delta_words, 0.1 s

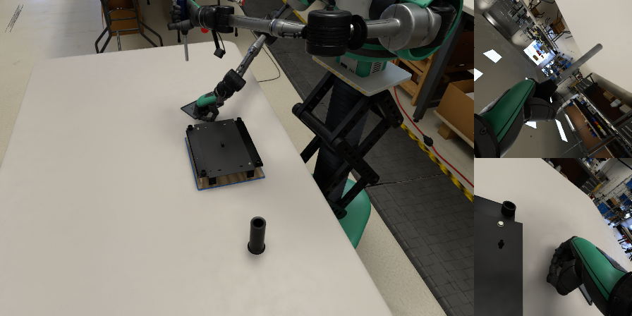R -115 824 1087, -3 100 1, -96 -4 29, 0, tips 18 40 106, 19 54 108, 6 43 74, -10 40 66, -21 39 60. L -226 432 1081, -100 7 -4, 3 -14 -99, 0, tips 35 -64 103, 20 -38 67, 5 -37 67, -9 -33 63, -22 -32 60. Base. Camera 819, 0 68 73, 100 -1 0

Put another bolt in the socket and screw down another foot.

R right 2 down 4 tipaway 0t500503500i500497500m500500499r500501499l500500499 L right 0 tipaway 0t500499499i501493492m500491492r498490491l500490486
